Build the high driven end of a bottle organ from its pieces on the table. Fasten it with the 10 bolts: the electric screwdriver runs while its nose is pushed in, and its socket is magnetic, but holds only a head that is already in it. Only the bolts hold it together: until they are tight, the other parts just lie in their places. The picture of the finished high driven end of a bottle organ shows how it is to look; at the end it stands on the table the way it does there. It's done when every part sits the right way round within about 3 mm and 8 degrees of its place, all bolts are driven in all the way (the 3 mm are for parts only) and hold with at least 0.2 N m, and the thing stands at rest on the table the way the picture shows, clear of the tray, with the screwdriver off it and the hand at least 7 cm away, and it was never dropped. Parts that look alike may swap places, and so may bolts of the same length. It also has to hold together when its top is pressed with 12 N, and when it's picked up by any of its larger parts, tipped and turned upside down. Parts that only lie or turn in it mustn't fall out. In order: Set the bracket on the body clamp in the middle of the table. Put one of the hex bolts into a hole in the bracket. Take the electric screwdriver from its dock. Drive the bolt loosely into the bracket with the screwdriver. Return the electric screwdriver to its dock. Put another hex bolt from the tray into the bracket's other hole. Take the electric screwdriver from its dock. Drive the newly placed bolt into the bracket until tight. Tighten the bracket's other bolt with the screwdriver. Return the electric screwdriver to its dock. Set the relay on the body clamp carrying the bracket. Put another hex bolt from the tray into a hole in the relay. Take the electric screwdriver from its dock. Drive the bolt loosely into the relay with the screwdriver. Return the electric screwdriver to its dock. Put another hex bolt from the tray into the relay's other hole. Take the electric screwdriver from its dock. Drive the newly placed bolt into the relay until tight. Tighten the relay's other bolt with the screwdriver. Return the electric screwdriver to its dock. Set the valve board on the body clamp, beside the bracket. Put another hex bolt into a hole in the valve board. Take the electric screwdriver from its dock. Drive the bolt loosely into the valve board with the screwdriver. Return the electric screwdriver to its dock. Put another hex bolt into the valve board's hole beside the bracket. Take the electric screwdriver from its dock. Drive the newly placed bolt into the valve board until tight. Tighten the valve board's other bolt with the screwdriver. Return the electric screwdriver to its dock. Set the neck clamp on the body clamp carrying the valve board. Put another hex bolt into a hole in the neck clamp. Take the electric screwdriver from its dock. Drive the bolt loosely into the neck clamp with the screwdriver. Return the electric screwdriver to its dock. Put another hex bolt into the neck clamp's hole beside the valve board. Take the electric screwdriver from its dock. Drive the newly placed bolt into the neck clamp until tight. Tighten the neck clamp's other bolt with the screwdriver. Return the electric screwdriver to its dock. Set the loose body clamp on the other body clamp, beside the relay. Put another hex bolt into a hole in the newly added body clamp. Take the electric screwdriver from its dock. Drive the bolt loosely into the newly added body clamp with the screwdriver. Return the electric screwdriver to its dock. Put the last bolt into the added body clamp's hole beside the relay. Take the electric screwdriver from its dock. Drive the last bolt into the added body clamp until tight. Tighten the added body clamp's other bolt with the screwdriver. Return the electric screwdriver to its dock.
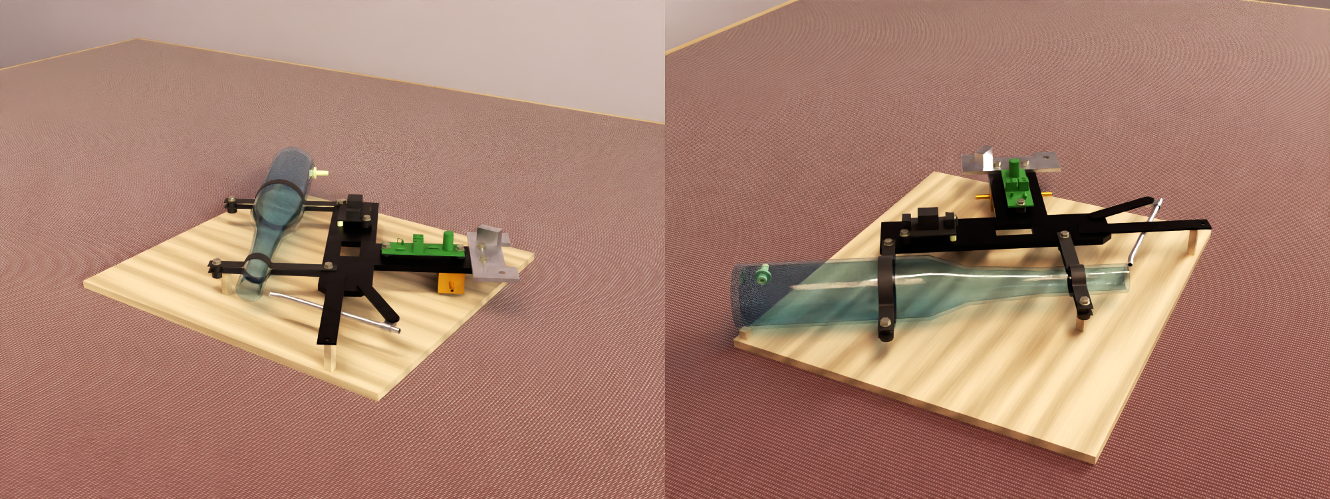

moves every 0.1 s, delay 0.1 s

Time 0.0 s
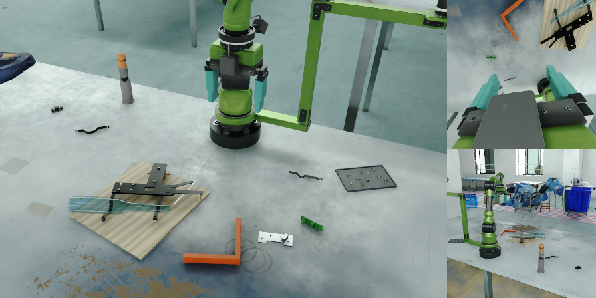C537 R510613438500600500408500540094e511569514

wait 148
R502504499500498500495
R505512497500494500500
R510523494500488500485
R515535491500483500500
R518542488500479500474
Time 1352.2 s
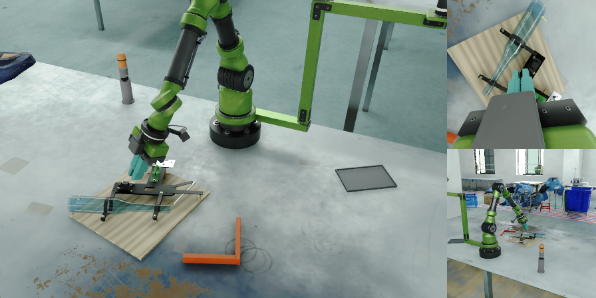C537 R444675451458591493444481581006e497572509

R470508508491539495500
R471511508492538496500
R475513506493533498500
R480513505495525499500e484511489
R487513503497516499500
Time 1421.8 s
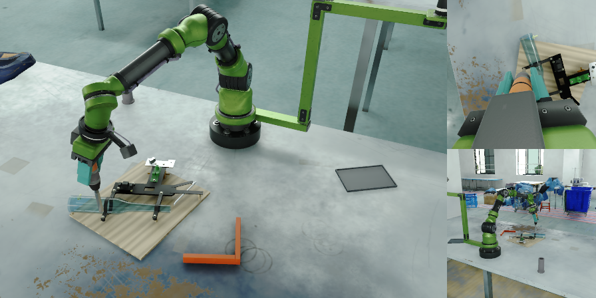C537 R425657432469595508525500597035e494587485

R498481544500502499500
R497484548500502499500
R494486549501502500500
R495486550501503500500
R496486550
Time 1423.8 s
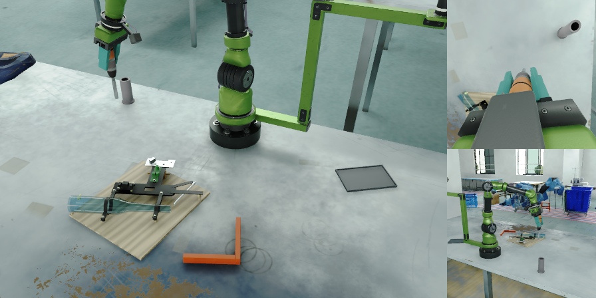C537 R415637537471595512540500592035e508567537

R496500552
R495501552501502500500
R494502552501503500500
R494505551e466506479
R495507549501502500500
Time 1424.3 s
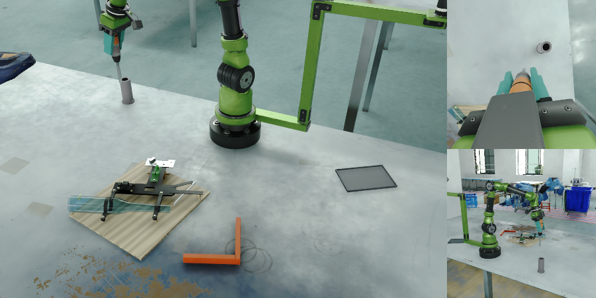C537 R413637562472595513544500590035e500568531

R496508543
R497508535500502501500
R497506525
R498504517
R499502510
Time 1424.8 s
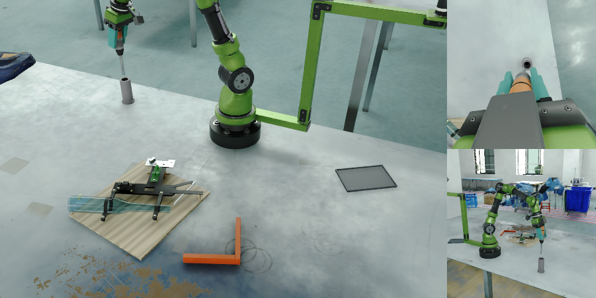C537 R410641586472595514547501588035e485572529

hold
hold
hold
hold
R500499500
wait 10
R500500500
R500506501
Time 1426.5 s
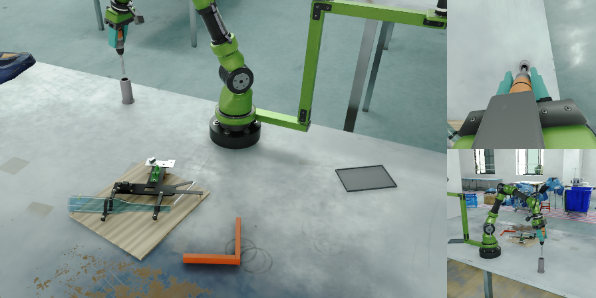C537 R409642588472595514547501588035e483572529

R500515501
R499522501
R499526500
R500530500
R500531501
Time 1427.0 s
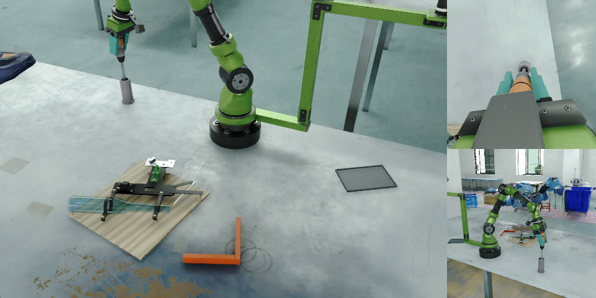C537 R409651588472595514547501588035e479574529

R500528500
R501522499
R501517499
R500513500
R500511500
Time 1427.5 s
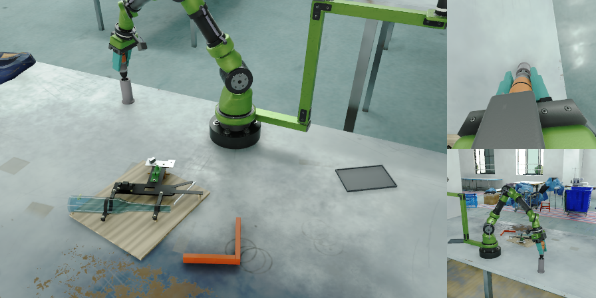C537 R409665589472595514547501588035e474576530

R500509499500501500521
R500505499
hold
R500500500
hold
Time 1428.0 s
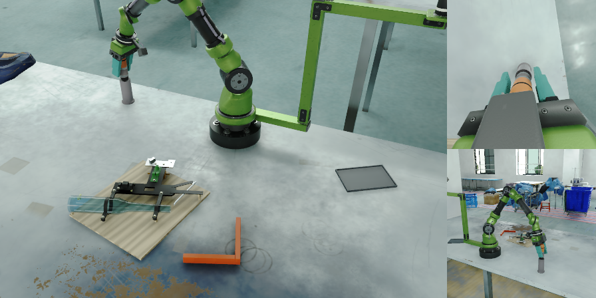C537 R409669588472595515548500588055e472577530

hold
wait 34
R501497499
R503489498
R505481497500500500505
R509474496
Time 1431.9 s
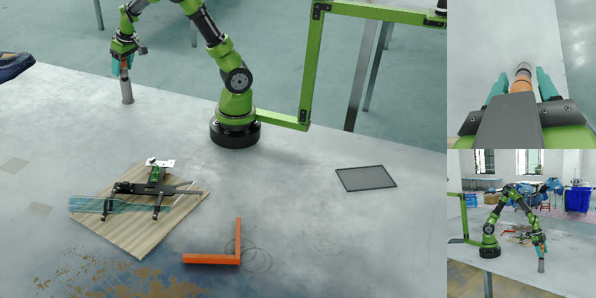C537 R410667588472595515548501588056e474577530

R510471495500500500503
R509471495
R507476497
R505482499
R502489500
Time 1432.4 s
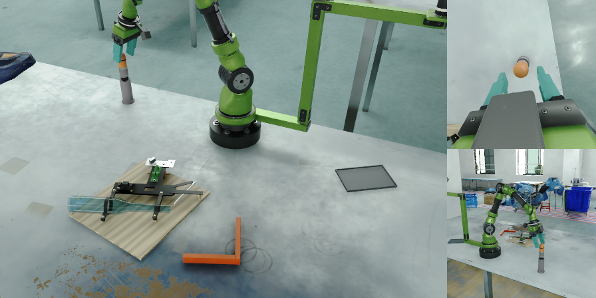C537 R414653586472595515548501588059e485571529

hold
R501499500
hold
hold
hold
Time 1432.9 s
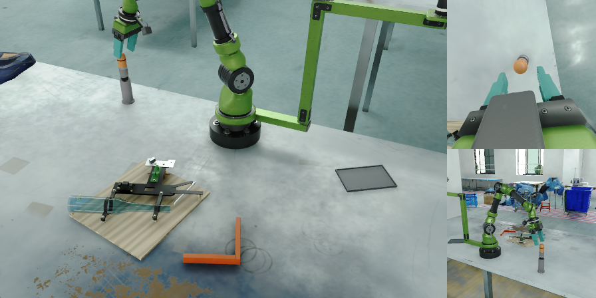C537 R415650586472595515548501588059e488571529

hold
hold
hold
hold
hold
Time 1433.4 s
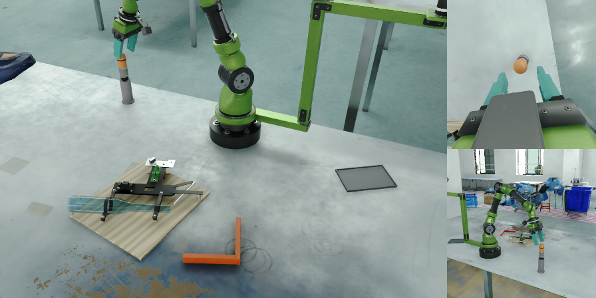C537 R415650586472595515548501588059e488571529

hold
hold
hold
hold
hold
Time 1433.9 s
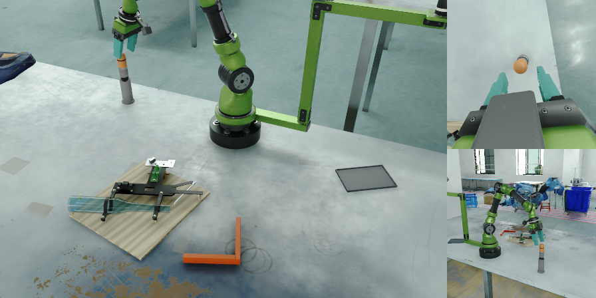C537 R415650586472595515548501588059e487571529

done
